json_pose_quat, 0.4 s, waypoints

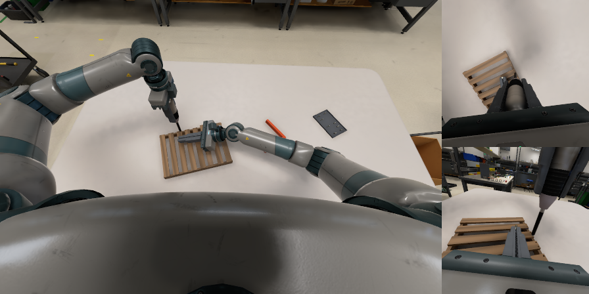R 453 193 50, 3 94 -35, 100 -3 0, 2. L 507 207 164, 0 0 -100, 100 -3 0, 36. Base. Camera 115 3 711, 42 1 -91, 2 -100 0
{"right": {"position": [0.453, 0.193, 0.050], "rotation": [0.397, -0.589, -0.574, -0.409], "gripper": 0.002}, "left": {"position": [0.507, 0.207, 0.164], "rotation": [0.002, 0.719, 0.695, 0.002], "gripper": 0.036}, "base": [0.000, 0.000, 0.000]}

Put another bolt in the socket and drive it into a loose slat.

{"right": {"position": [0.453, 0.195, 0.045], "rotation": [0.397, -0.589, -0.574, -0.408], "gripper": 0.004}, "left": {"position": [0.507, 0.208, 0.160], "rotation": [-0.001, 0.719, 0.695, 0.003], "gripper": 0.000}}
